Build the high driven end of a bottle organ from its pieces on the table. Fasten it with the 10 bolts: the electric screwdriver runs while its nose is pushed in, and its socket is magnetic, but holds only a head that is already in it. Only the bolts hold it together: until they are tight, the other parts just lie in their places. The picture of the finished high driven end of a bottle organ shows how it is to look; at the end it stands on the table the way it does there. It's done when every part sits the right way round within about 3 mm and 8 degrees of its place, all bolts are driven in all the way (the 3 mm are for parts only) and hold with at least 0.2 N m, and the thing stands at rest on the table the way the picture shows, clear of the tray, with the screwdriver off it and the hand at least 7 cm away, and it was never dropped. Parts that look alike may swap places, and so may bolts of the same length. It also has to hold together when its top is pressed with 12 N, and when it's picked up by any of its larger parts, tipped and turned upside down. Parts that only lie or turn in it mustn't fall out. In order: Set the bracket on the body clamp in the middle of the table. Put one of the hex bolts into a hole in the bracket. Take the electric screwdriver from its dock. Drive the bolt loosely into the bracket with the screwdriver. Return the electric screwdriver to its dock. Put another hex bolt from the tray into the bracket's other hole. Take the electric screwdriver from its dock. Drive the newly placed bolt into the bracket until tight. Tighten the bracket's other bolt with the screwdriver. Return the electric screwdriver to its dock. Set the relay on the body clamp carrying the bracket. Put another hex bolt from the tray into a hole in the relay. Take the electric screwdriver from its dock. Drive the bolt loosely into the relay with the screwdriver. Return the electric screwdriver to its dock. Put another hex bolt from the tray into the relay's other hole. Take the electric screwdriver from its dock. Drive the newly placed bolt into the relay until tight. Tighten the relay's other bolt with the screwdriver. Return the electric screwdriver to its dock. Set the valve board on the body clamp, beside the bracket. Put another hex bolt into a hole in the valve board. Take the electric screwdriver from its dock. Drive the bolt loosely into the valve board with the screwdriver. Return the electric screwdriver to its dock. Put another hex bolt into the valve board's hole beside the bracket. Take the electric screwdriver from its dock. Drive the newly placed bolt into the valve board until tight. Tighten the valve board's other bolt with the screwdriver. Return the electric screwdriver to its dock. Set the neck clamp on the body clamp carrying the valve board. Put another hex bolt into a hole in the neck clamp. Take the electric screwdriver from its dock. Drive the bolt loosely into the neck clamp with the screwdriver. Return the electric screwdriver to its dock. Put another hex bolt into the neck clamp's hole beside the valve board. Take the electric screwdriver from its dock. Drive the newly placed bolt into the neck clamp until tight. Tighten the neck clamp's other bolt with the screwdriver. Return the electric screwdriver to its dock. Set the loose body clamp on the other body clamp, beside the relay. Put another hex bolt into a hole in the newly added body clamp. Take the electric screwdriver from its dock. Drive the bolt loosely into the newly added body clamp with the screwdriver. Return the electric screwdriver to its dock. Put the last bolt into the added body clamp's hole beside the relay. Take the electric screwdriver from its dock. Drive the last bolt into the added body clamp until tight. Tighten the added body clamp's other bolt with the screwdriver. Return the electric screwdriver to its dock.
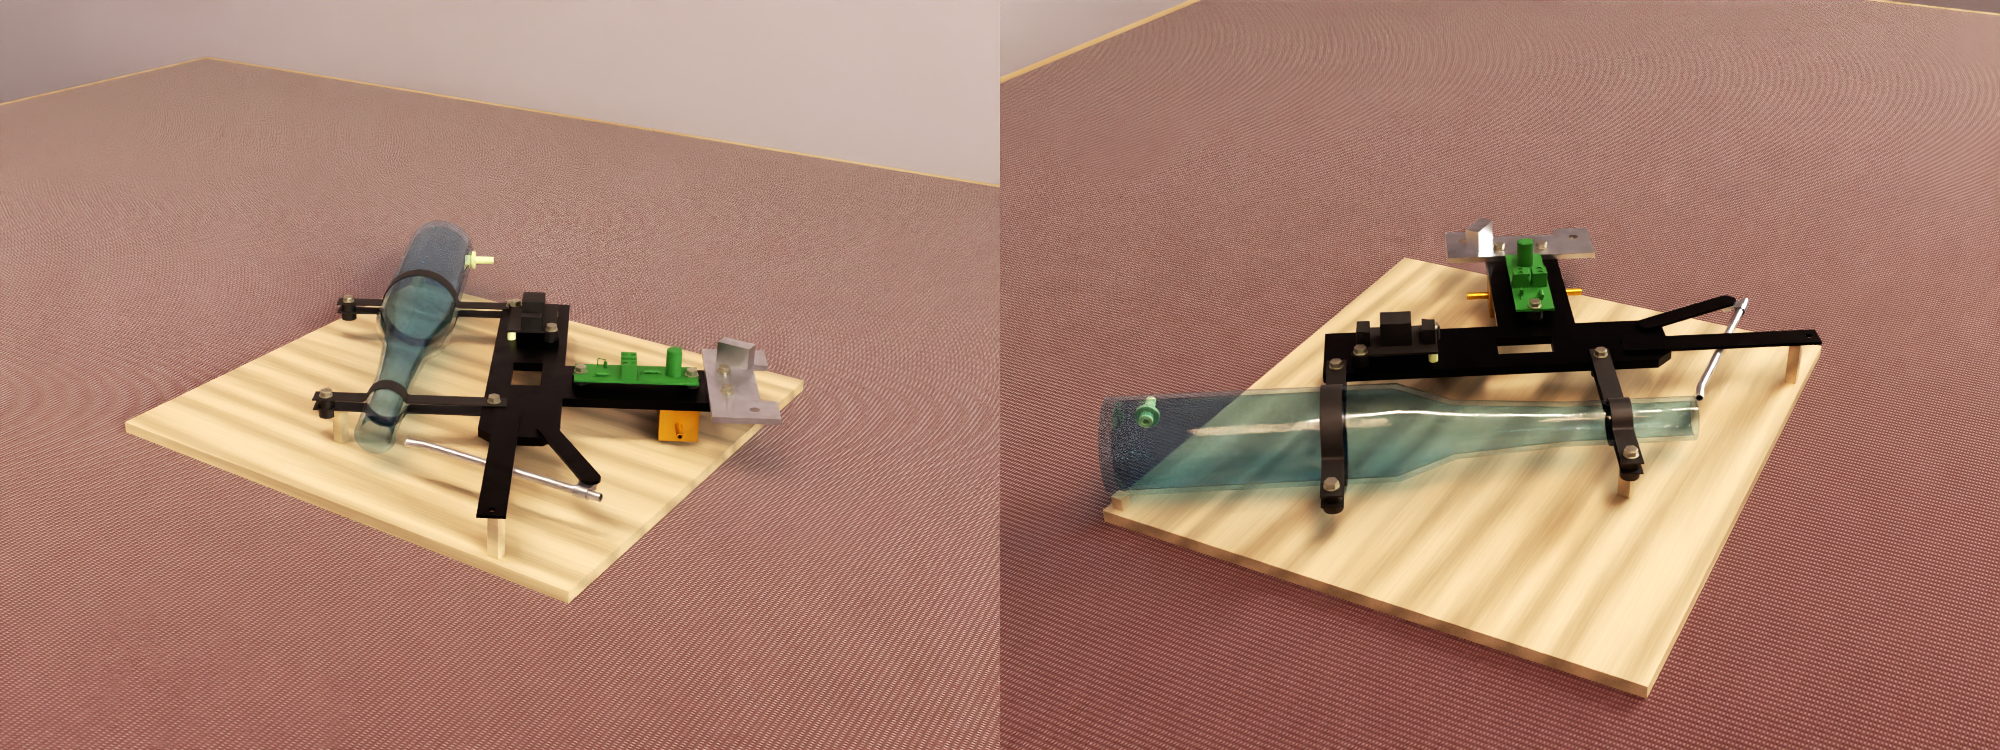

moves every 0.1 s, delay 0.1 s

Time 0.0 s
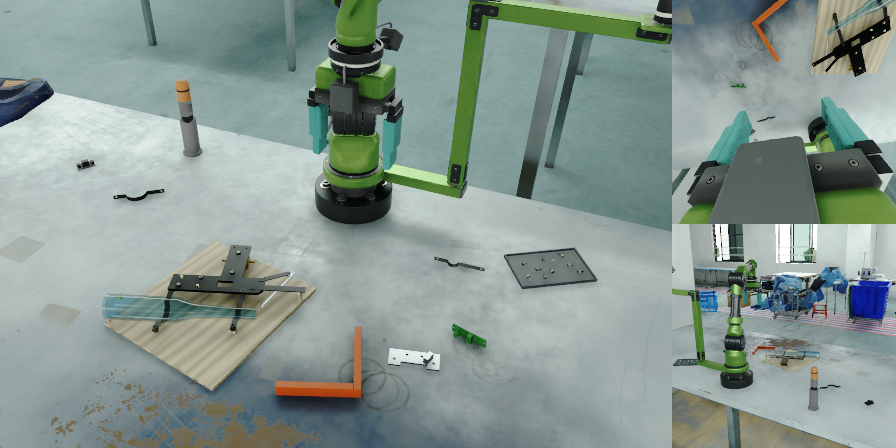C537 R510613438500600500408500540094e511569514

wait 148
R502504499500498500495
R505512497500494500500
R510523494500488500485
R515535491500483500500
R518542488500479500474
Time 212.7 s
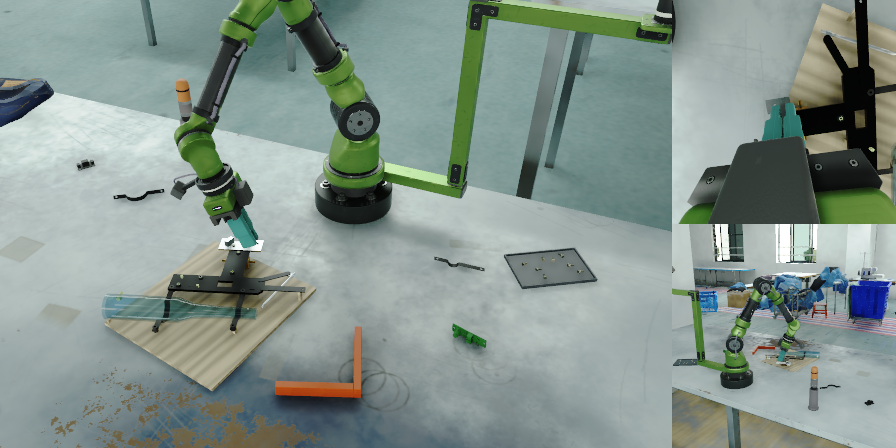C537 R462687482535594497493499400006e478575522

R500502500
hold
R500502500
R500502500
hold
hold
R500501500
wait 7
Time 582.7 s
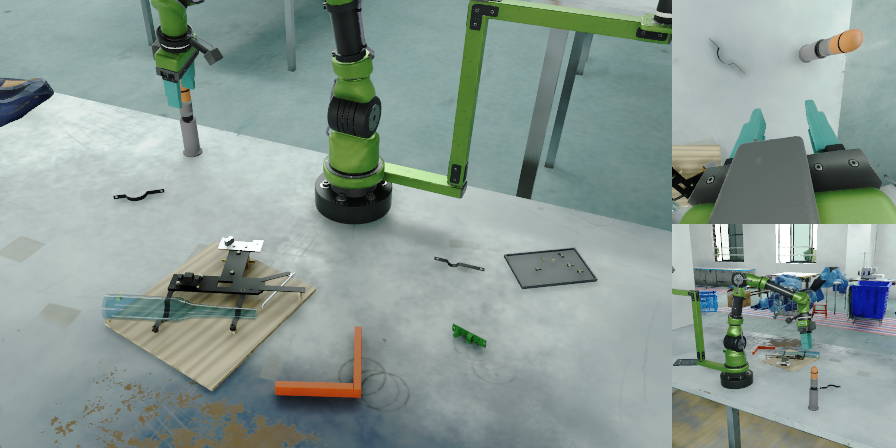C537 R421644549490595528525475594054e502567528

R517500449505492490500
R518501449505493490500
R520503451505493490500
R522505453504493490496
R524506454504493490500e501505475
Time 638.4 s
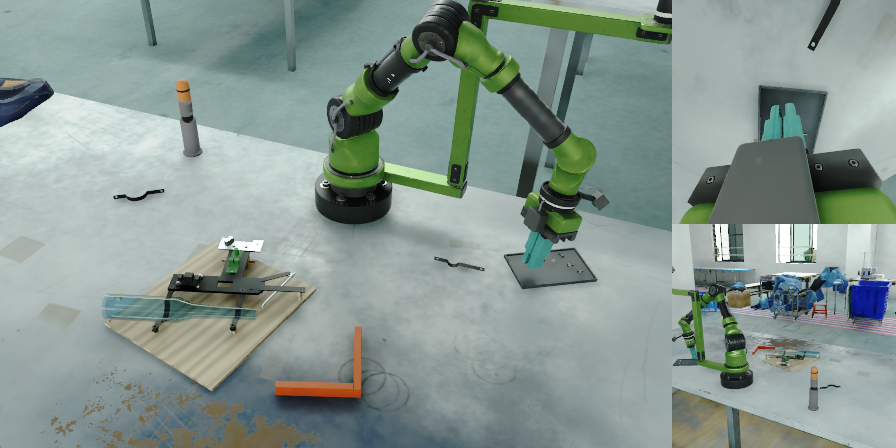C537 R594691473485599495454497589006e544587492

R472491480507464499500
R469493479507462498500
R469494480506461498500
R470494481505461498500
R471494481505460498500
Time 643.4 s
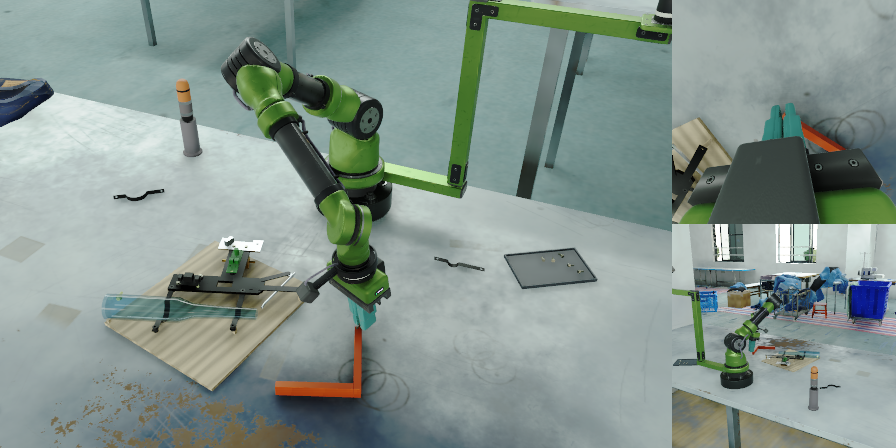C537 R516692435513598512567500426006e469600486

R500501500500499500506
R500500500500500500500
hold
hold
hold
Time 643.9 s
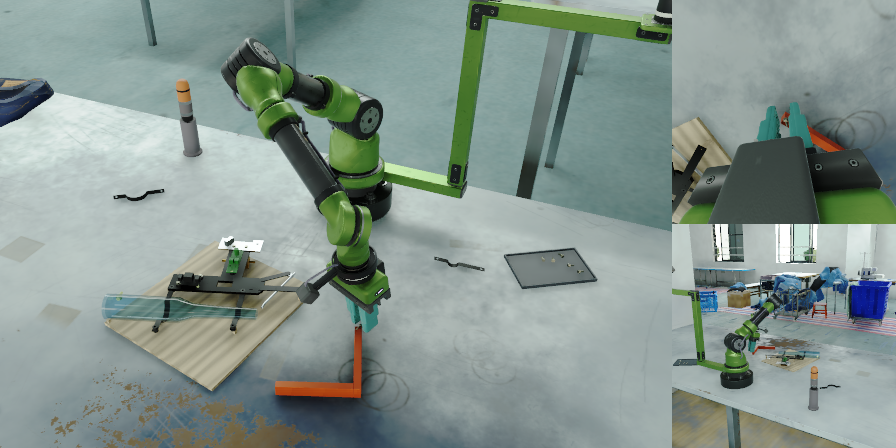C537 R516692435513598512568500427017e469601486

hold
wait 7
Re515486500
hold
hold
hold
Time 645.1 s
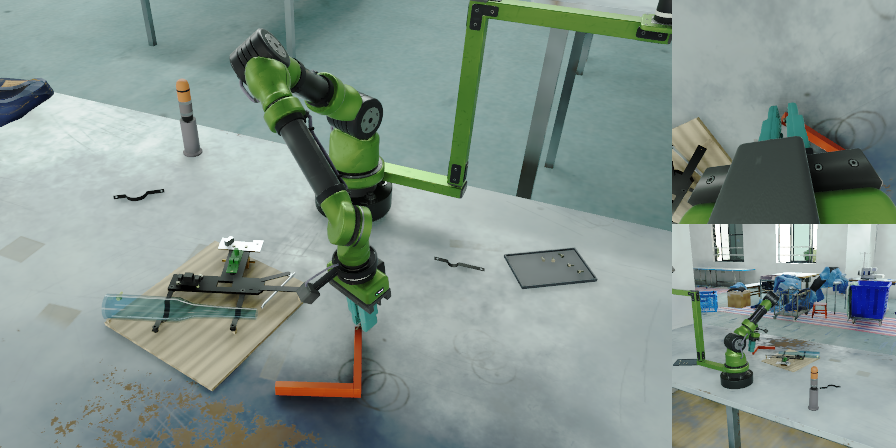C537 R516692435513598512568500427012e473597486

hold
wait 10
R500500500499500501500
R500501500497500504500
R500501500493500508500
R500501500490500511500
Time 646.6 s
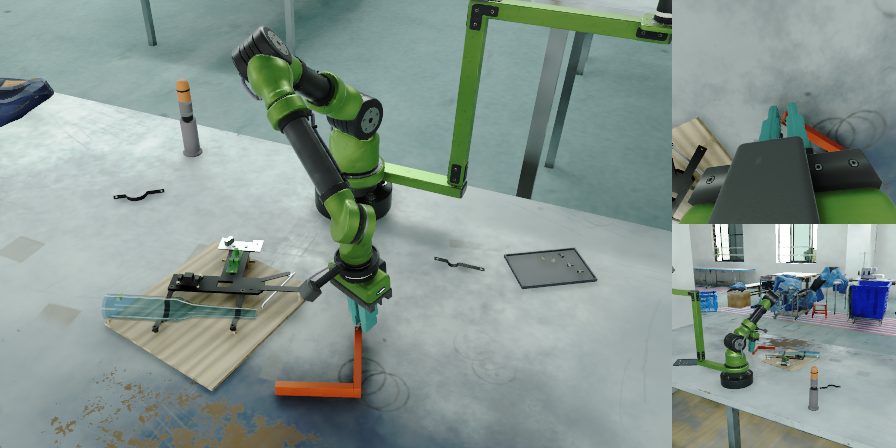C537 R516693435509599509568501426012e474596486

R501501500488500513500
R500501500488500514500
R500501500488499514500
R500501500487499514500
R500501500487500514500
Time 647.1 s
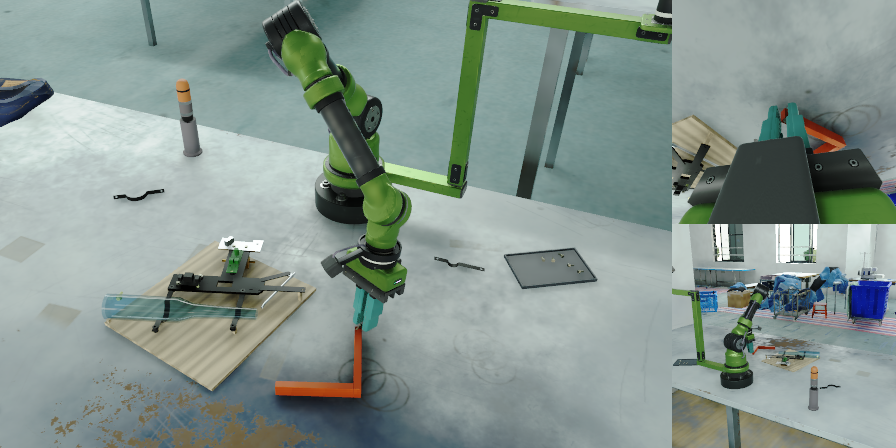C537 R516694435485598487568501427012e486587488

R500501500487500514500
R500501500487500514500
R499502500487500514500
R499502499488500514500
R499502499488500514500
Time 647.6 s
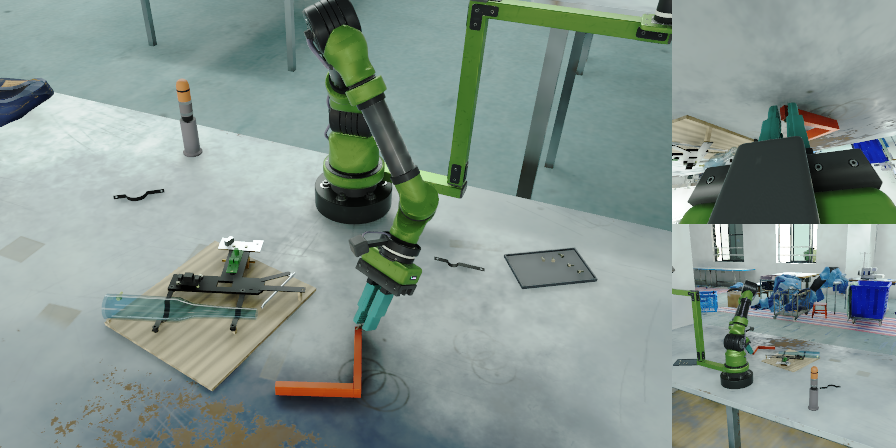C537 R515694435461585464569500427012e502583487

R499501499487500514500
R499501499487500514500
R499501499488500513500
R500501499490500511500
R500501499492500509500
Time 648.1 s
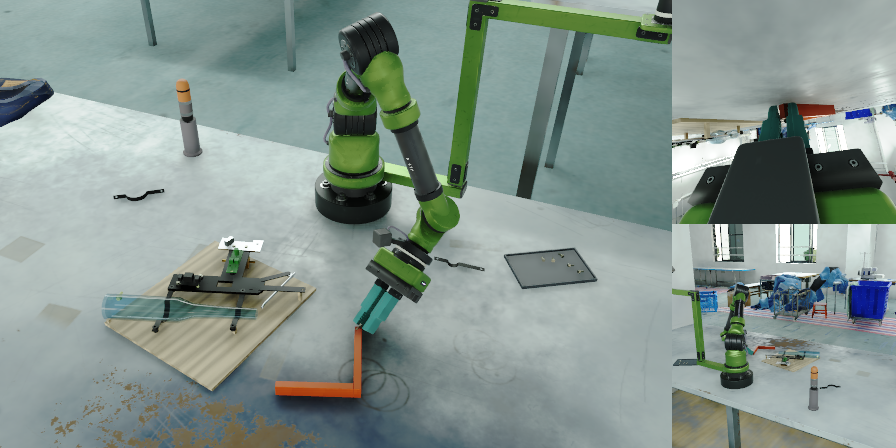C537 R515695435445565448569500427012e516588480

R499501500495500506500
R499501500497500504500
hold
hold
hold
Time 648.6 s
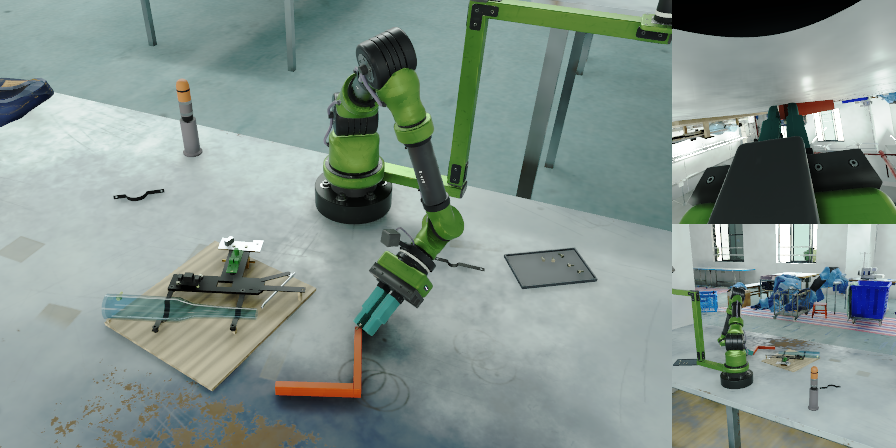C537 R515695434439554442569501427012e522593477

hold
Re523494511
hold
hold
R500500500500500500500
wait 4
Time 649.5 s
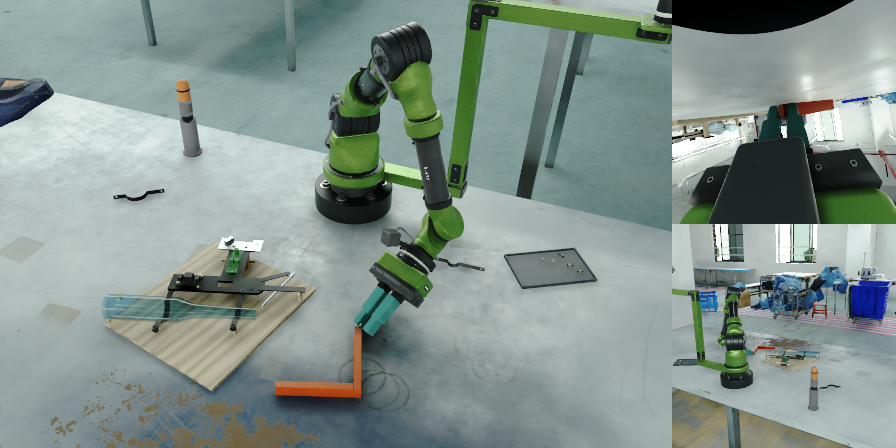C537 R515695434439554442569501428012e528591479

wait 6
R500500500500500500488
hold
hold
hold
hold
R500500500
hold
hold
hold
hold
hold
Re508498504
hold
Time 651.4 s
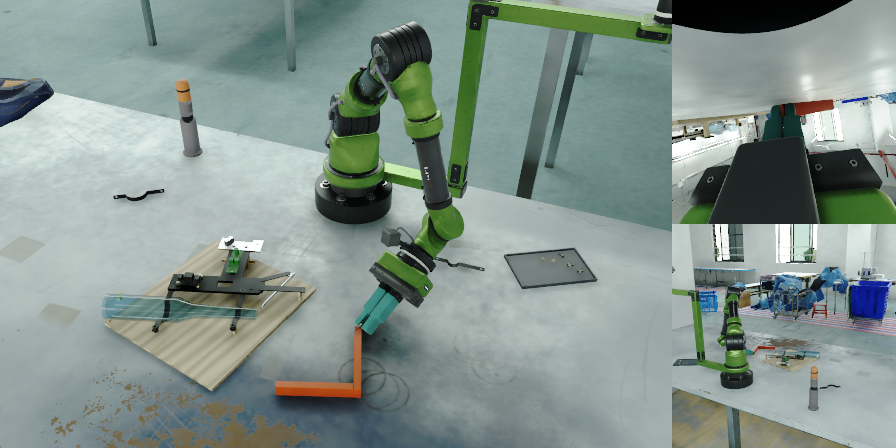C537 R515695434439554442569501428006e528591480

hold
hold
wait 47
R500495500
R499485500
R495479501499502497500
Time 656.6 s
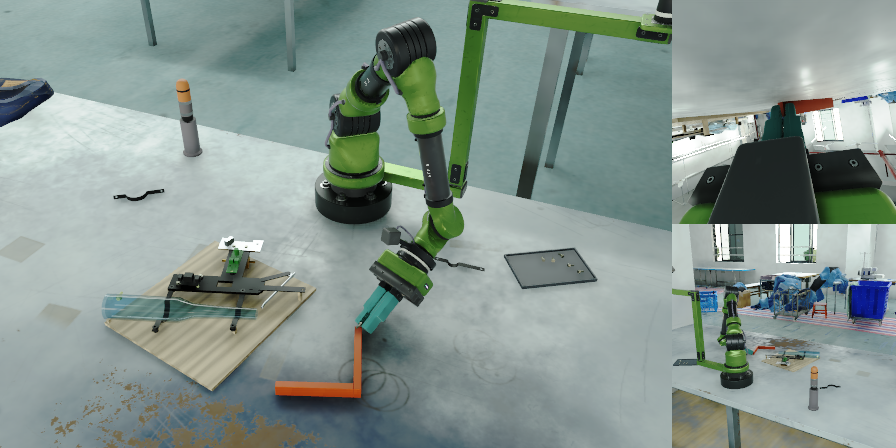C537 R515695434439553442569500428006e530590481

R488480504496506491500
R480484509492511482500
R472486514489516474500
R467487516487520469500
R466489517487522468500
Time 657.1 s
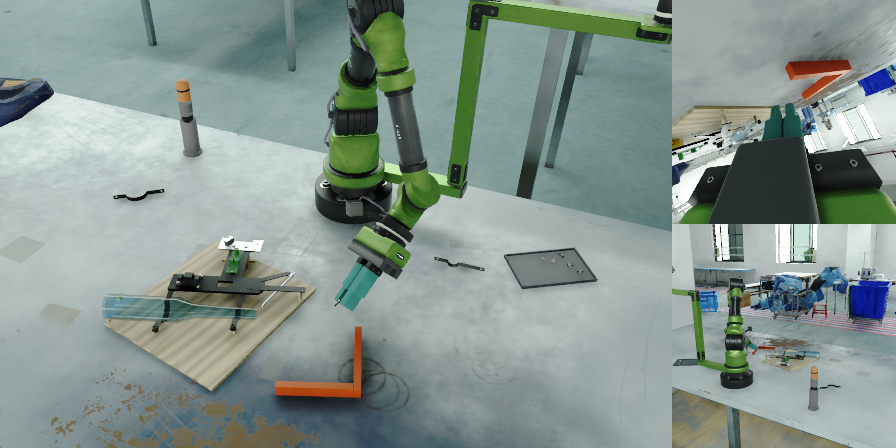C537 R505684439446564445550472418006e518578494

R466491517489523468500
R466493516490524469500
R468494515492525470500
R471495513494524473500
R474496511496521477500
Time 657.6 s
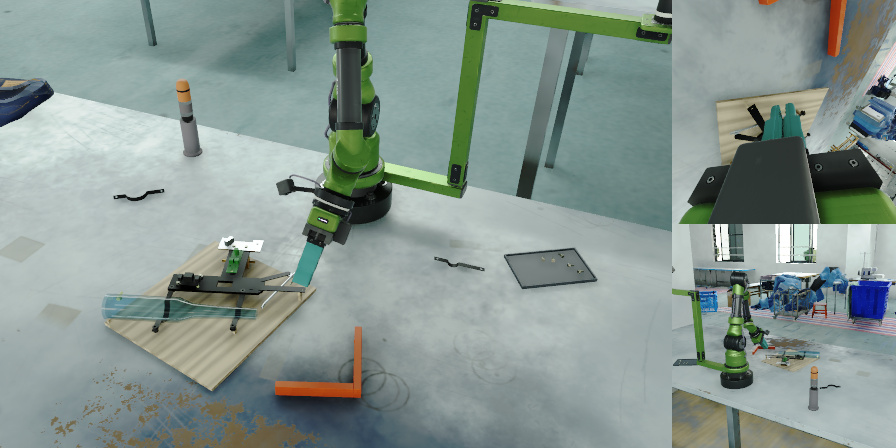C537 R487680447466581452486445417006e508569516

R480497508497516483500
R487498505498511488500
R490499504499509491500
R490499505499509492500
R490499505499508491500
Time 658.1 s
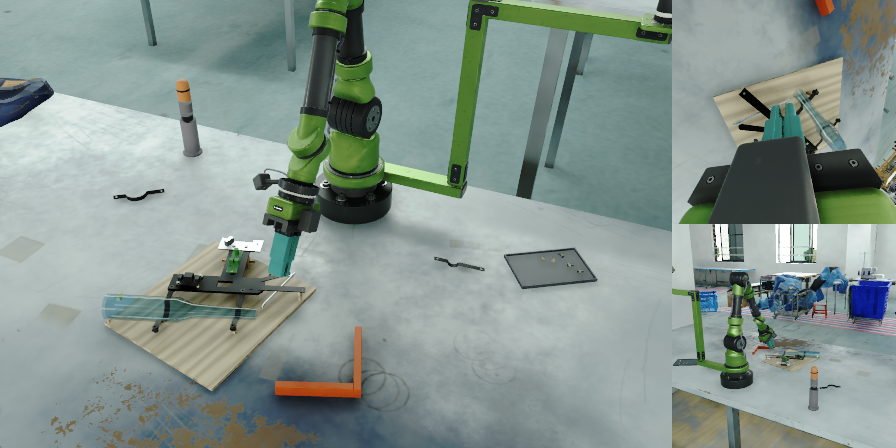C537 R478679450477587456452450428006e506568521

R490499505499508491500
R488500506500510490500
R485500509500514487500
R482499511500517484500e485502507
R479499512500519482500
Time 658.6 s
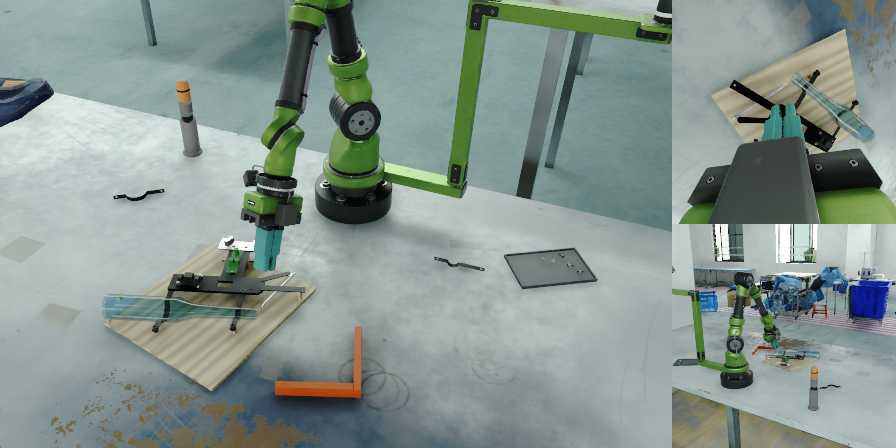C537 R472678453484590459433460438006e499568524

R475501513501523479500e484503499
R472503515503526478500
R476505512503522481500e481506494
R481507509502517486500
R489510504501510492500
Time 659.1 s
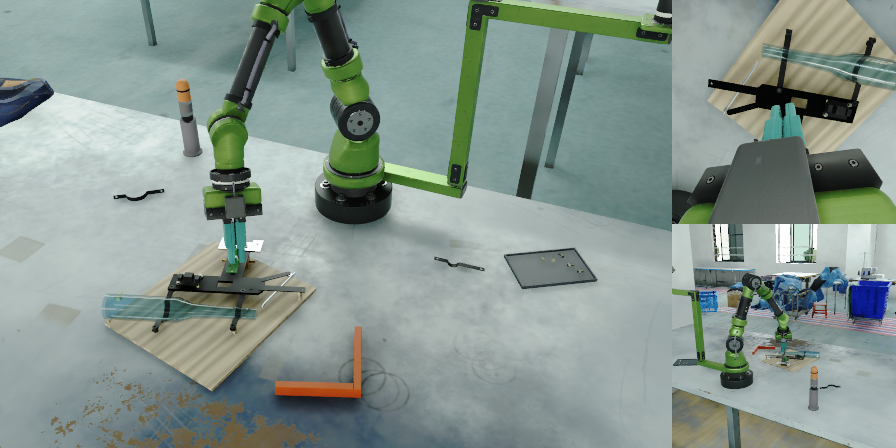C537 R458680460504594465404494474006e490570524

R495510502501505497500
R499507501
hold
hold
hold
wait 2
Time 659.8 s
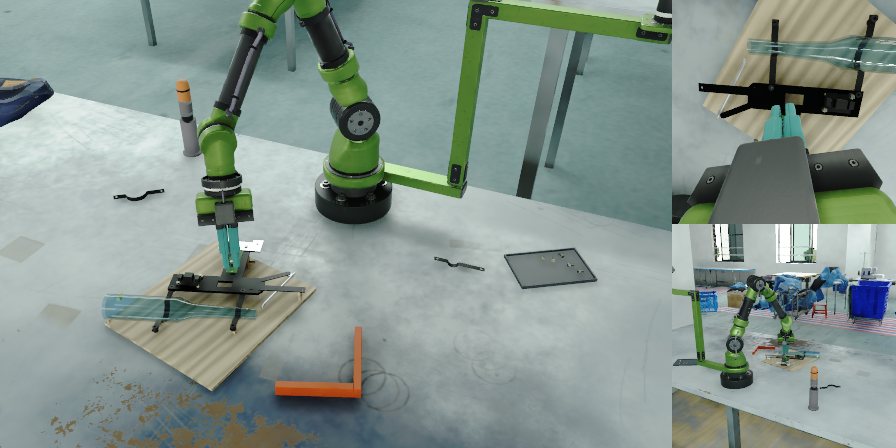C537 R456683461506594466402499481006e485572523

R500500500500500499500
hold
hold
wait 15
R499503500
R498507501
